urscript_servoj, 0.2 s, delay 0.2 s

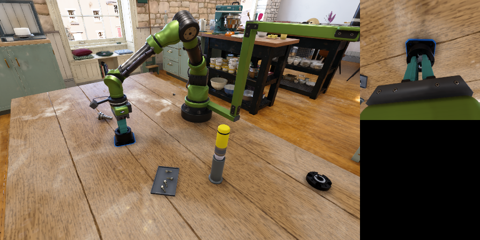R joints -37 39 -52 109 23 61 135, 404 -26 54, 1 0 -100, -12 -99 -1, 15. Camera 601 621 494, -53 -67 -52, -79 61 1
servoj([-0.6370, 0.6810, -0.9070, 1.8971, 0.4048, 1.0596, 2.3564])
rq_move(214)

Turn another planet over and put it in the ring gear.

servoj([-0.6707, 0.7102, -0.9622, 1.9002, 0.4415, 1.0897, 2.5128])
rq_move(255)
